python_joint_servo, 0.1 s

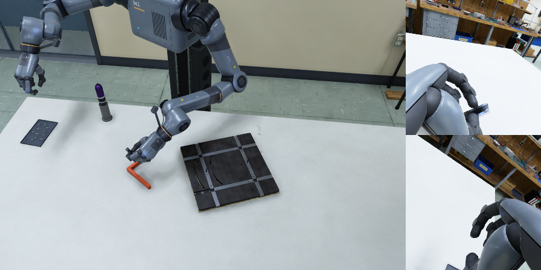R joints 49 60 -41 115 56 -73 40, 609 -150 273, 0 1 -100, 95 32 0, 12, tips 17 27 107, 26 66 109, 6 44 74, -13 40 67. L joints -13 28 -6 119 36 -40 56, 543 234 109, 34 -73 -60, -90 -43 1, 1, tips 17 -34 108, 25 -57 109, 6 -44 69, -13 -41 61. Torso joints 656. Base. Camera 1050 944 1087, -55 -41 -73, -59 81 0
right.servo_j([0.848, 1.049, -0.713, 2.014, 0.982, -1.281, 0.700])
right.gripper.move(0.012)
right.move_thumb(0.017, 0.027, 0.107)
right.move_index(0.026, 0.066, 0.109)
right.move_middle(0.006, 0.044, 0.074)
right.move_ring(-0.013, 0.040, 0.067)
left.servo_j([-0.226, 0.497, -0.112, 2.082, 0.627, -0.700, 0.983])
left.gripper.move(0.001)
left.move_thumb(0.017, -0.034, 0.108)
left.move_index(0.025, -0.057, 0.109)
left.move_middle(0.006, -0.044, 0.069)
left.move_ring(-0.013, -0.041, 0.061)
torso.move(0.656)
base.move(0.000, 0.000, 0.000)

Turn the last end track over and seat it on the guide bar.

right.servo_j([0.850, 1.049, -0.715, 2.016, 0.975, -1.284, 0.701])
right.move_thumb(0.017, 0.026, 0.107)
right.move_ring(-0.013, 0.040, 0.066)
left.servo_j([-0.250, 0.491, -0.082, 2.098, 0.524, -0.760, 1.023])
left.gripper.move(0.000)
left.move_thumb(0.017, -0.036, 0.107)
left.move_index(0.025, -0.055, 0.107)
left.move_ring(-0.013, -0.041, 0.062)
